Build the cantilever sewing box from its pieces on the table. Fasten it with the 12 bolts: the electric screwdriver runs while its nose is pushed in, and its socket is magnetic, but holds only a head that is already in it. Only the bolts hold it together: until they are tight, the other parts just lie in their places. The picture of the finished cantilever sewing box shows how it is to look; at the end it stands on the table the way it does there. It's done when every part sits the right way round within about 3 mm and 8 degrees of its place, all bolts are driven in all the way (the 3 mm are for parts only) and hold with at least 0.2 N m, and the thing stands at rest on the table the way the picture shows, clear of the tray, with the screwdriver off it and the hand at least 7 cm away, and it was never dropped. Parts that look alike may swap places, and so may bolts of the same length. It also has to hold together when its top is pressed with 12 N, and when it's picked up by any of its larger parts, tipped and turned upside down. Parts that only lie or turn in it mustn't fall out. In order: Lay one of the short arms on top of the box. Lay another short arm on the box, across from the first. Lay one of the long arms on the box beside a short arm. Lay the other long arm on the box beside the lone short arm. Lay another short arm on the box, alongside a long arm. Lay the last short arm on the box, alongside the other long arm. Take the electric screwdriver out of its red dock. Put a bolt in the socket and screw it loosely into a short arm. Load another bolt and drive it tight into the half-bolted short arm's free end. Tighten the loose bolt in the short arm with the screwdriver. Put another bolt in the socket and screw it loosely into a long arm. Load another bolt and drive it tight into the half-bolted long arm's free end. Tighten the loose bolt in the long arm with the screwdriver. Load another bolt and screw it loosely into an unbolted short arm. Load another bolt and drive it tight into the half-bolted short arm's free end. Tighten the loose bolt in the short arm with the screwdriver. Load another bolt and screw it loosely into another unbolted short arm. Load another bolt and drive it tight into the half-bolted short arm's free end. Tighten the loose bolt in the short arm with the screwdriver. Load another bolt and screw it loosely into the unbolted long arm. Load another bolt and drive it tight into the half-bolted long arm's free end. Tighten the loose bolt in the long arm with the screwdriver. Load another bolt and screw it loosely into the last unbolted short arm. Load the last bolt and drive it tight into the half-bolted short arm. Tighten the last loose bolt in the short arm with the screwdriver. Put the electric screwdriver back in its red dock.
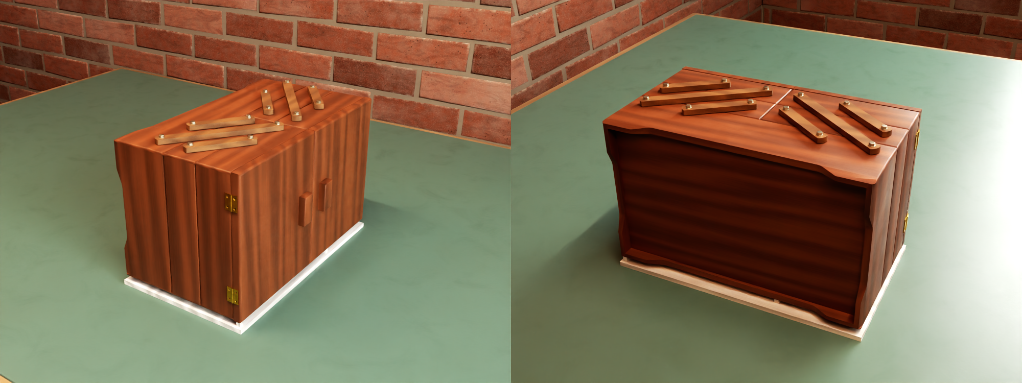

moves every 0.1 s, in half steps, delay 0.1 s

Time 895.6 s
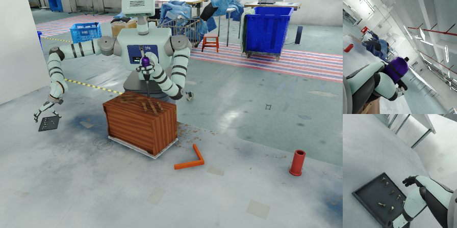C530 R319686565501600500404501474081t513477596i517600597m503601599e322613638 L460598517441495419419499559000t511464596i517473598m505463569e499662596

R502510502t500512506i500490505m500494502
R502510504t500499500i501500500m500501500
R502506502t500497499m500502499
R502500502i500506497
hold
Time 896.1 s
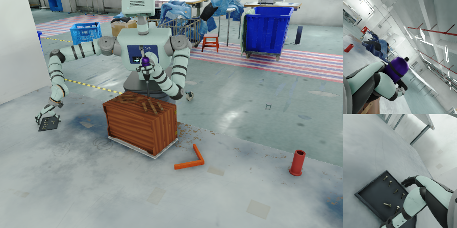C530 R319689565501600500403501475081t513480598i518599598m503600599e322615637 L460598517441495419419499559000t511464596i517473598m505463569e499662596

hold
Rt500502501i500498502m500498502
Rt500503501i500498501m500499500
Rt500510504i500493503m500497501
Rt500518506i500488504m500494502
Rt500520506i500488504m500493502
Rt500517504i500491503
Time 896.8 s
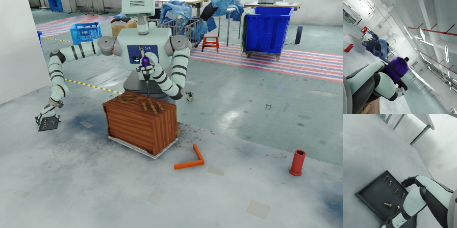C530 R319689565501600500403501475081t513487601i518592601m503596600e322615637 L460598517441495419419499559000t511464596i517473597m505463569e499662596

Rt501518504i500490503m500496501
Ri500489503m500497501
Rt500519503i500487503m500495501 Li504518486
Rt500520503i500486504m500494502
Rt500521503
